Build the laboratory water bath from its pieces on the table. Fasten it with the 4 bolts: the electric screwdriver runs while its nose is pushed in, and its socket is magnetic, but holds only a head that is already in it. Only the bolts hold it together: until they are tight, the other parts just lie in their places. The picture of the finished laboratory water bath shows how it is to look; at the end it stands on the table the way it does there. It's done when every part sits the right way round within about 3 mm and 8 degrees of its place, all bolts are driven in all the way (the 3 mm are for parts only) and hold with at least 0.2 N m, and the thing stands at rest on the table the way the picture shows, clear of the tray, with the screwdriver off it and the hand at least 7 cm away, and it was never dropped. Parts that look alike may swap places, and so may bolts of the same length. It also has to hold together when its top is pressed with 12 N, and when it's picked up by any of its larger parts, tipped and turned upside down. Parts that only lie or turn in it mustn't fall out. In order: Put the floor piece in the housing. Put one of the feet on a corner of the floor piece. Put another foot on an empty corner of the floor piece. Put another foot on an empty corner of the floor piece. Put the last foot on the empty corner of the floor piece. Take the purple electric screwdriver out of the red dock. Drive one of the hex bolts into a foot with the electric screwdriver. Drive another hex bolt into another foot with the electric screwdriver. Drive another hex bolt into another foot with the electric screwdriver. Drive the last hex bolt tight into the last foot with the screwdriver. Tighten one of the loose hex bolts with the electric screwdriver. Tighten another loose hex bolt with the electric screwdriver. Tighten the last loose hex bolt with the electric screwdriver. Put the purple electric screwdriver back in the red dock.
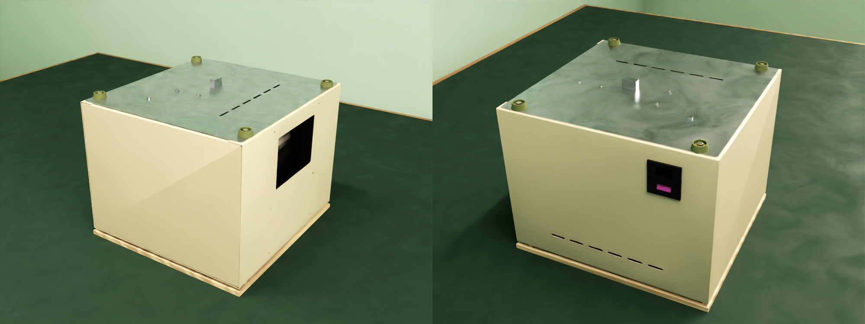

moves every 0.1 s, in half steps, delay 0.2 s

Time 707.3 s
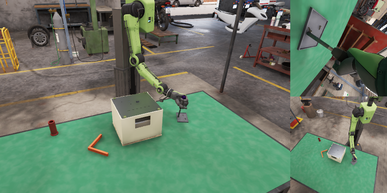C530 R566681530528515405594515530000t535563603i520537568m505536567r491533561e483625605

R506500506
R508500506r499510492
R510500507
R510498507i500509490
R508498506
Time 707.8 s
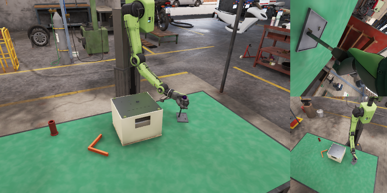C530 R568681531528515405594515530000t535563603i520537568m506536567r491533561e485625605

R507498507
R507500510500498500500
R506500511
R504500513
R503500511
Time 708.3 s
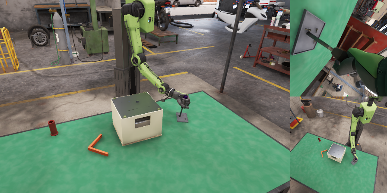C530 R570681533529515405594515531000t535563603i520537568m506536567r491533561e486625606

R501500513
R501498513
R500498511i501509489
R500500508500500500500
R500500506
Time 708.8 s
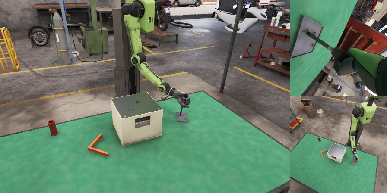C530 R570681536530515406594515532000t535563603i520537568m506536567r491533561e485626608

R500498503
R500494500
R501488499
R501484499
R500482506
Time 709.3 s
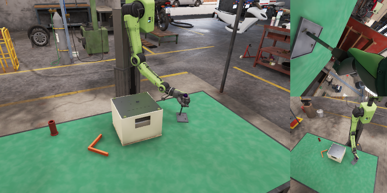C530 R570681537530515406594515532000t535563603i520537568m506536567r491533561e485626609

R496484521500498500500
R493488530
R496492518
hold
R501500501r498510492
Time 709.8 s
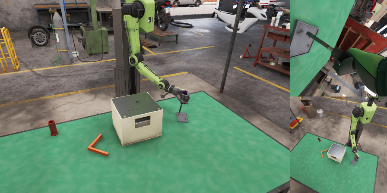C530 R569677541531515406593515533000t535563603i520537568m506536567r491533561e480627613

hold
hold
hold
Rr499510492
hold
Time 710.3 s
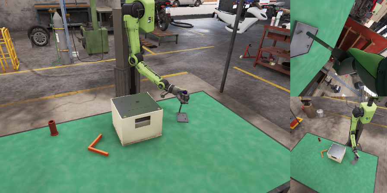C530 R570677541531515406593515533000t535563603i520537568m505536567r490533561e480627613

hold
hold
Rr500510492
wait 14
Rr499510491
hold
hold
hold
hold
hold
hold
hold
Rr498510492
hold
hold
hold
hold
Rr499510492
hold
hold
hold
Rr500510491
hold
hold
hold
R500500500r499510492
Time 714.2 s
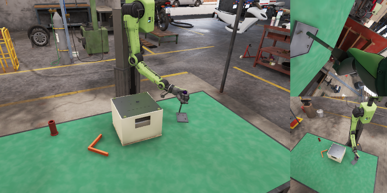C530 R570677541531515406593515533000t535563603i520537568m506536567r491533561e480627613

R497506497
R496512493501500501500
R497512494
R499508499
R500506500503500500500
R500506500
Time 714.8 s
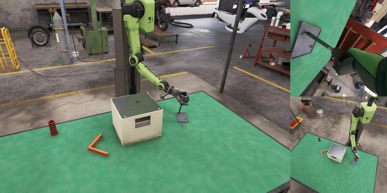C530 R569679539530515406593515532000t535563603i520537568m506536567r491533561e481627612

R500504500
R500504497
R499504490500500500500
R497504480500502500500
R497504472
